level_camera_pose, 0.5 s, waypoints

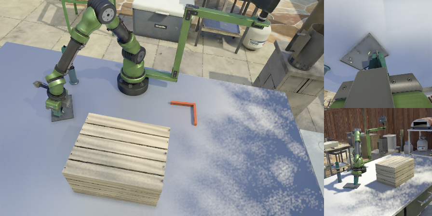R -376 803 585, -22 98 4, -18 0 -98, 6. Camera 840, 9 77 63, 99 -12 0
R406701396478598504482500402006

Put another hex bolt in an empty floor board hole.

R424665372448585509501510401000
